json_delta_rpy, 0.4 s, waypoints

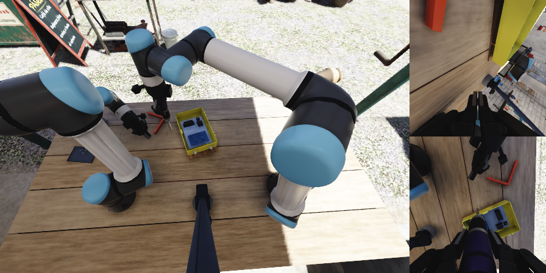R 356 148 332, 0 0 -100, 99 -15 0, 44. L 358 289 113, -59 -65 -49, 13 -67 73, 2. Camera -94 -4 847, 50 -3 -87, -6 -100 0

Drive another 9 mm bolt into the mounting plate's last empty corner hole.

{"right": {"position": {"x": 0.0, "y": 0.0, "z": 1.0}, "rotation": {"roll": -0.1, "pitch": 0.3, "yaw": 0.1}, "grip": 0.41}, "left": {"position": {"x": 10.4, "y": -79.5, "z": 11.9}, "rotation": {"roll": 16.2, "pitch": 29.5, "yaw": 10.6}, "grip": 0.00}}
